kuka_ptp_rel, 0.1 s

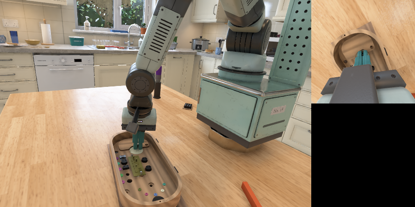R joints -23 56 -24 118 36 18 87, 387 -51 43, -7 -18 -98, -91 42 -1, 5. Camera 606 414 370, -47 -81 -35, -87 48 7

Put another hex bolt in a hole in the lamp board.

PTP_REL {A1 0.11, A2 0.04, A3 0.08, A4 0.03, A5 0.02, A6 -0.11, A7 -0.07}
GRIP(5.0)
